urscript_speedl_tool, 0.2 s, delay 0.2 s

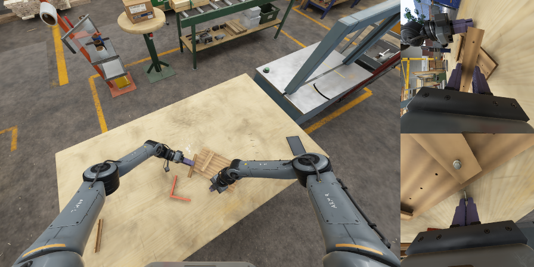R 76 911 56, -35 91 -24, 56 -1 -83, 6. L -58 847 200, 88 40 -26, -39 91 12, 28. Base. Head 0 64. Camera 930, 0 90 44, 100 0 0

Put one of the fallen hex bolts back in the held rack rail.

speedl(in_tool([-0.108, -0.103, -0.089, 0.30, -0.21, 0.43]), a=5) # right
rq_move(255) # right
speedl(in_tool([0.000, 0.000, 0.000, 0.00, 0.00, 0.00]), a=5) # left
rq_move(206) # left
set_base([0.000, 0.000, 0.00])
set_head([0.00, 0.00])
